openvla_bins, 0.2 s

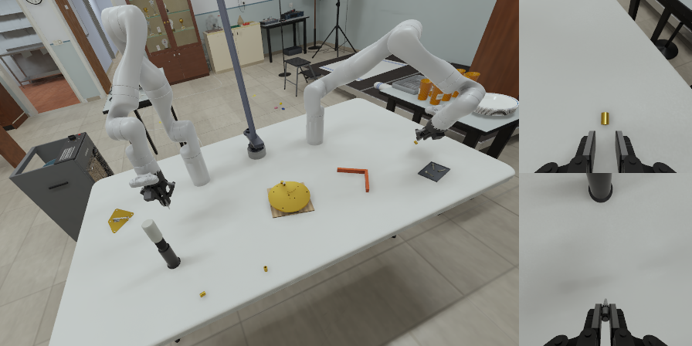R -363 104 915, 13 77 63, -98 19 -2, 8. L 780 -173 1136, 13 28 95, 99 -9 -11, 22. Camera 749, -14 -77 -63

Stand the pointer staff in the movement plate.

140 120 132 123 106 111 1 128 128 128 128 128 128 65
